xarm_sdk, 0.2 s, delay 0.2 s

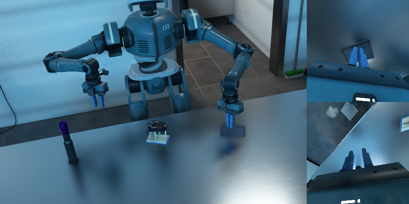R 372 -337 172, 0 0 -100, 52 85 0, 26. L 569 242 57, 14 -5 -99, -79 -61 -8, 6. Base. Camera 1921 -257 1130, -84 10 -54, 18 98 -10
right.set_servo_cartesian([371.7, -337.1, 171.9, 179.9, 0.0, 148.5])
right.set_gripper_position(201)
left.set_servo_cartesian([569.3, 242.2, 57.4, -175.3, -7.1, -52.9])
left.set_gripper_position(46)
base.move(0.0, 0.0, 0.0)

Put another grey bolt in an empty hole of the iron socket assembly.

right.set_servo_cartesian([371.7, -337.1, 171.8, 179.9, -0.1, 148.5])
left.set_servo_cartesian([551.8, 169.5, 105.1, -184.9, -17.4, -63.6])
left.set_gripper_position(3)
base.move(0.1, -0.1, 0.0)
